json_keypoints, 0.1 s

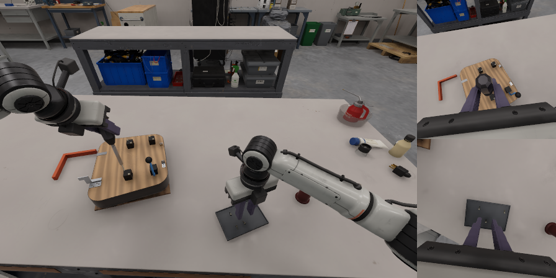R 440 -100 55, 0 0 -100, 39 -92 0, 30. L 570 307 263, 60 1 -80, 0 -100 0, 31. Base. Camera 155 3 598, 76 2 -66, 3 -100 0
{"right": {"points": [439.5, -99.2, 175.0, 430.2, -76.8, 54.9, 449.7, -122.5, 55.2]}, "left": {"points": [497.5, 306.3, 358.6, 570.0, 281.7, 262.8, 569.8, 332.4, 263.1]}, "base": [0.0, 0.0, 0.000]}

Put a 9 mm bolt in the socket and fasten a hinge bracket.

{"right": {"points": [439.3, -99.4, 166.6, 430.2, -76.8, 46.5, 449.7, -122.5, 46.7]}, "left": {"points": [497.1, 306.3, 357.0, 569.8, 286.5, 261.4, 569.6, 327.7, 261.6]}}
